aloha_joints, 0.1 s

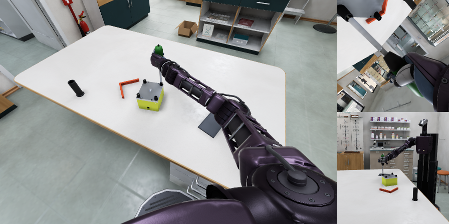R joints 51 30 -50 75 -13 -25 -28, 734 -185 1008, 88 -48 -3, 48 87 -11, 0, tips 11 38 99, 17 35 102, 5 27 99, -10 38 102, -24 41 90. Torso joints 685. Base. Head -18 54. Camera 122 -25 1396, 56 -18 -81, -31 -95 0
[0.884, 0.522, -0.881, 1.302, -0.220, -0.441, -0.494, 0.00, 0.011, 0.038, 0.099, 0.017, 0.035, 0.102, 0.005, 0.027, 0.099, -0.010, 0.038, 0.102, -0.024, 0.041, 0.090, 0.685, 0.000, 0.000, 0.000, -0.316, 0.941]

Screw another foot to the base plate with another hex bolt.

[0.886, 0.525, -0.885, 1.306, -0.212, -0.445, -0.495, 0.00, 0.020, 0.061, 0.086, 0.014, 0.010, 0.083, 0.005, 0.026, 0.097, -0.010, 0.039, 0.102, -0.025, 0.038, 0.090, 0.685, 0.000, 0.000, 0.000, -0.315, 0.941]
